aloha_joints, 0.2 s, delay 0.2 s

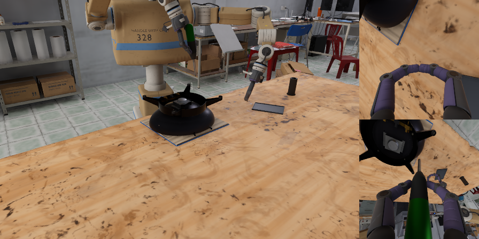R joints 128 -5 -95 90 -59 18 63, 372 96 313, 22 39 -90, -70 70 13, 26, tips 0 -22 146, 0 21 146. L joints 96 58 -113 88 -48 19 89, 444 337 74, 15 -43 -89, -78 50 -37, 0, tips 0 7 130, 0 -6 131. Torso joints 465. Base. Camera 1480 -286 542, -86 25 -43, 28 96 0
[1.667, 1.009, -1.979, 1.537, -0.841, 0.339, 1.551, 0.00, 0.000, 0.007, 0.130, 0.000, -0.006, 0.131, 2.234, -0.085, -1.663, 1.568, -1.025, 0.322, 1.102, 0.21, 0.000, -0.022, 0.146, 0.000, 0.021, 0.146, 0.465, 0.000, 0.000, 0.000]

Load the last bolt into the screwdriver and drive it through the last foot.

[1.695, 1.043, -2.037, 1.666, -0.634, 0.393, 1.176, 0.00, 0.000, 0.000, 0.125, 0.000, 0.006, 0.123, 2.257, -0.084, -1.653, 1.552, -1.036, 0.349, 1.096, 0.09, 0.000, 0.006, 0.133, 0.000, -0.017, 0.125, 0.455, 0.000, 0.000, 0.000]
